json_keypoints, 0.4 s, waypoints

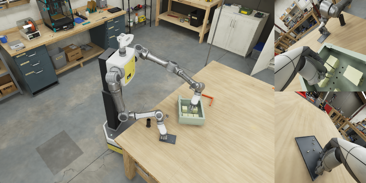R 604 -295 6, 1 -1 -100, 67 -75 1, 1, tips 18 38 122, 19 63 123, 7 47 80, -11 44 71. L 766 57 134, 5 7 -100, 7 100 7, 22, tips 15 -31 133, 27 -69 134, 7 -69 134, -11 -46 61. Base. Camera 844 -1337 1554, -32 66 -68, 91 42 -1
{"right": {"points": [603.3, -294.1, 126.0, 596.8, -286.8, 5.9, 611.1, -302.9, 6.1], "thumb": [17.5, 37.5, 122.1], "index": [18.8, 63.0, 123.0], "middle": [7.0, 47.4, 79.8], "ring": [-11.1, 43.7, 70.9]}, "left": {"points": [760.0, 49.4, 253.7, 766.9, 78.0, 135.6, 764.2, 36.7, 132.7], "thumb": [15.5, -31.1, 133.0], "index": [26.8, -68.8, 134.3], "middle": [6.8, -69.0, 133.8], "ring": [-11.2, -46.4, 60.7]}, "base": [0.0, 0.0, 0.000]}

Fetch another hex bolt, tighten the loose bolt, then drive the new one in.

{"right": {"points": [604.2, -293.9, 122.5, 596.3, -286.5, 2.5, 611.8, -303.7, 2.6], "thumb": [17.6, 37.3, 122.3], "index": [17.8, 66.9, 126.0], "middle": [6.2, 47.5, 79.5], "ring": [-11.1, 43.7, 71.0]}, "left": {"points": [758.8, 51.8, 253.7, 765.5, 72.3, 135.0, 763.9, 46.0, 133.3], "thumb": [9.4, -66.5, 117.9], "index": [24.5, -53.8, 129.4], "middle": [5.9, -53.8, 127.3], "ring": [-10.9, -45.6, 60.6]}, "base": [0.2, -0.5, 0.001]}
